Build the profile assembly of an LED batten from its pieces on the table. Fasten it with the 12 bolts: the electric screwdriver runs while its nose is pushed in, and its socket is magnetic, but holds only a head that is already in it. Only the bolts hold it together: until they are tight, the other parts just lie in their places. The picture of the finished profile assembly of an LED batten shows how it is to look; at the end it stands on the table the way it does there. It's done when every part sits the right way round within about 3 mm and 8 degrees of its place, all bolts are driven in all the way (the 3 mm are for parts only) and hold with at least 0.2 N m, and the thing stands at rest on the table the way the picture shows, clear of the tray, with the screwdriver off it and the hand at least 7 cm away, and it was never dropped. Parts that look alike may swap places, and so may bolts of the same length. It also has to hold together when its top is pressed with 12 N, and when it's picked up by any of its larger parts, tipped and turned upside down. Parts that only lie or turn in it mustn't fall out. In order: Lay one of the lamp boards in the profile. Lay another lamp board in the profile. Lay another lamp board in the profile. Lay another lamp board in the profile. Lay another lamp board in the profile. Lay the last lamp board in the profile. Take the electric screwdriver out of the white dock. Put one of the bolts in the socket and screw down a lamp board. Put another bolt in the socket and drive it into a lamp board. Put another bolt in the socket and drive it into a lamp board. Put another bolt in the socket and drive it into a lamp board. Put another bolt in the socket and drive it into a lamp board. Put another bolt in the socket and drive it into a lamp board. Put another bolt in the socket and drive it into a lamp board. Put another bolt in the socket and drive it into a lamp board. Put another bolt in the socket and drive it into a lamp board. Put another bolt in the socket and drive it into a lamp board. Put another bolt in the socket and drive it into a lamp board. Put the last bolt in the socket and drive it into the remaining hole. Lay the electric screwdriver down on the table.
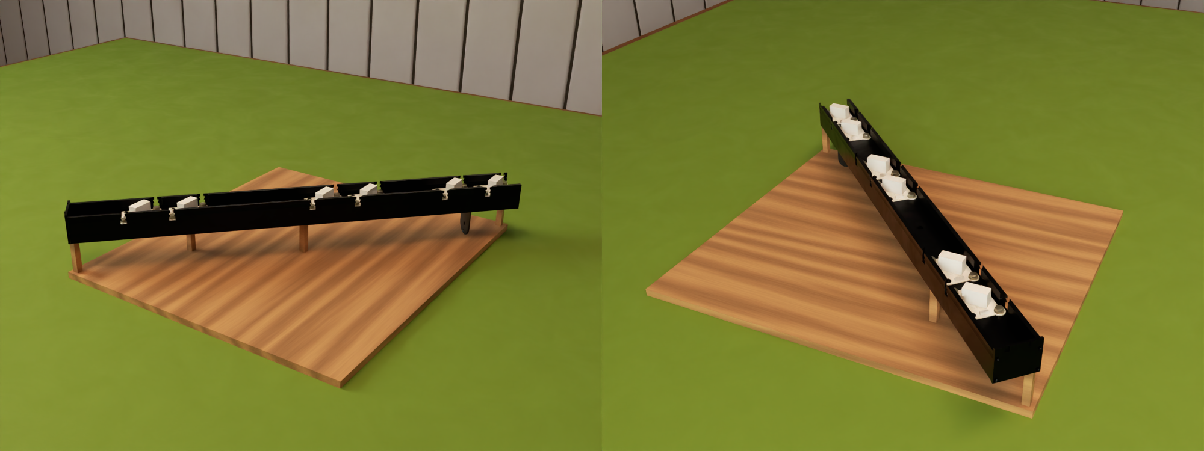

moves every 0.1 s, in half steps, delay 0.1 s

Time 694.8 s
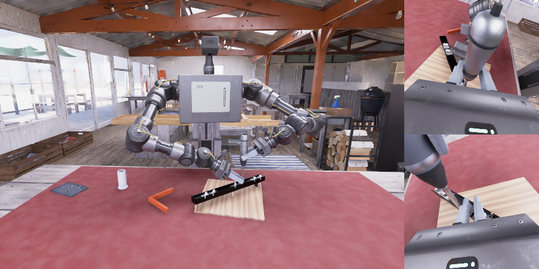C514 R546616487586547479476500403011e426565490 L544589495412548498497500600036e647560542

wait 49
R497508503
R490494504
R477474505
R459456502510504502500
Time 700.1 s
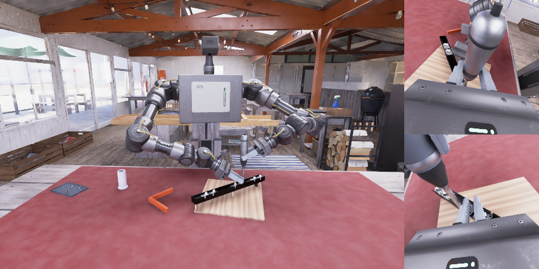C514 R545615488585548479476500403011e424563489 L544589495412547498497500600036e647560542

R439454501523512501500
R424470496538522500500
R418488493551530500500
R414502489558536499500e432464511
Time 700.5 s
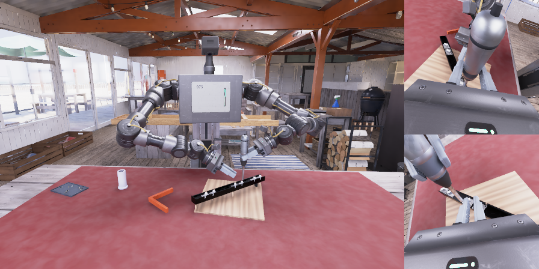C514 R533608487583552480466518408011e411556490 L544589495412547498497500600036e647560542

R413506490559538500500
R413508490558538501500
R413510490555540501500
R411510489555542501500
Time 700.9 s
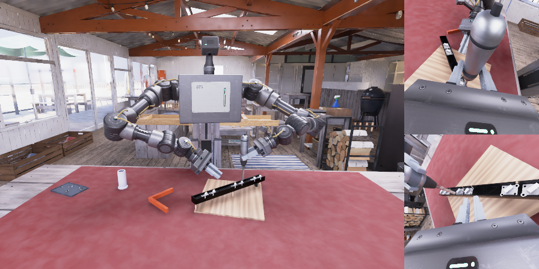C514 R515609485578560481445551434011e398549493 L544589495412547498497500600036e647560542

R411508489555542501497
R413506487552544501509
R411508489552546501500e446460527
R413508490551546503500
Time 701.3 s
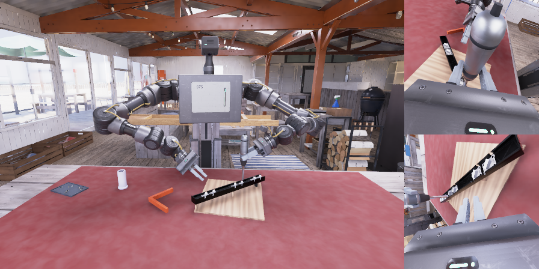C514 R497610483572567482431568476006e386543499 L544589495412547498497500600036e647560542

R411506489551548503500
R410508490549550504500
R411508489549550504500
R410508490547550504500
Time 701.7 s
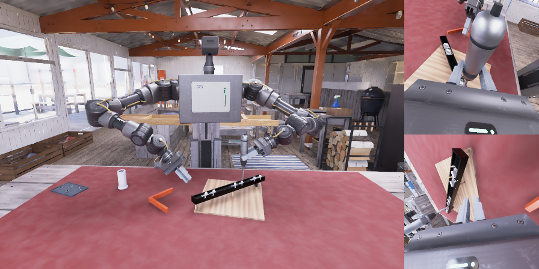C514 R479612481565574484430567524010e376536506 L544589495412547498497500600036e647560543

R413506490545550502500
R411506489544554504500
R411508489545554505500
R411508494542556505500e473474530
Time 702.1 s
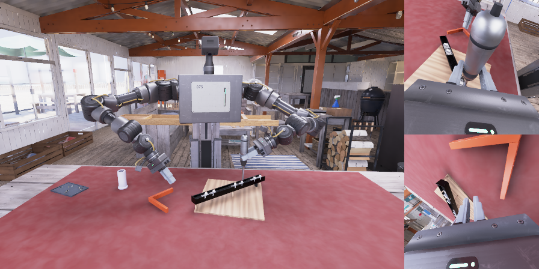C514 R461613479558580486445552566010e369531514 L544589495412547498497500600036e647560543

R412506496541556506497
R412506498538556506500
R412506501538558506500
R409506507537560505506
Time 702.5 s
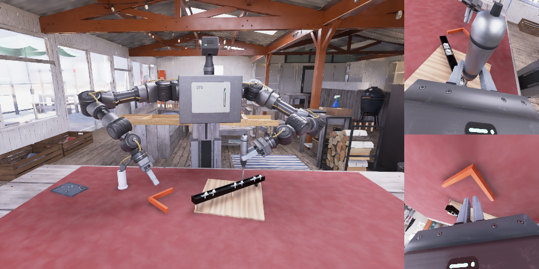C514 R444615478550586488476528593004e363527521 L544589495412547498497500600036e647560542

R410506508535560506500
R410506514534560507500
R413506517534560507500
R413506520531562507497
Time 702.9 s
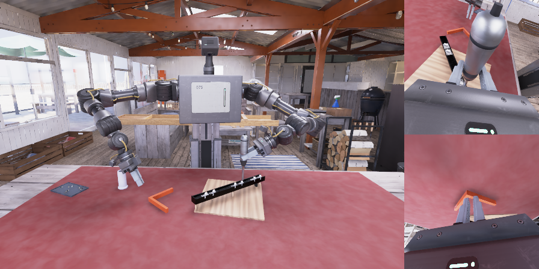C514 R426616480542590490516503599009e359525529 L544589495412548498497500600036e647560542

R411508521528562507500
R411508524528564507500
R414506521526564508506
R413506520525564510500
